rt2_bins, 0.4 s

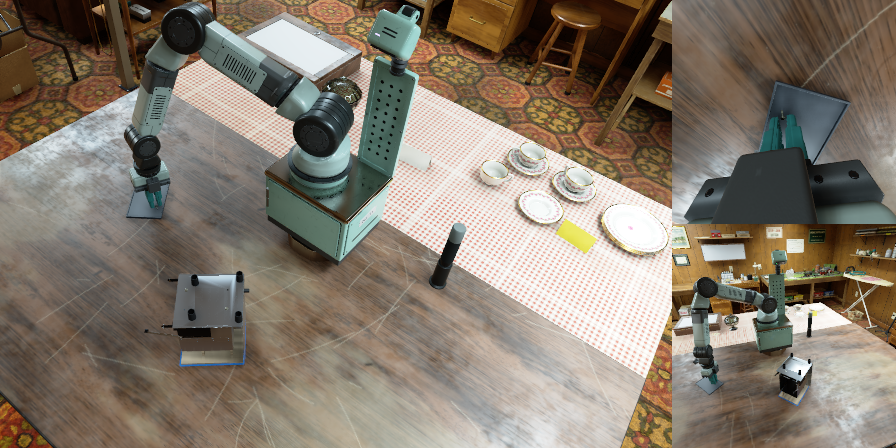R 226 -426 18, 0 0 -100, 91 -42 0, 10. Camera 862 542 1198, -58 -33 -75, -59 80 10

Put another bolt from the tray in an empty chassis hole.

0 128 128 127 128 128 128 255
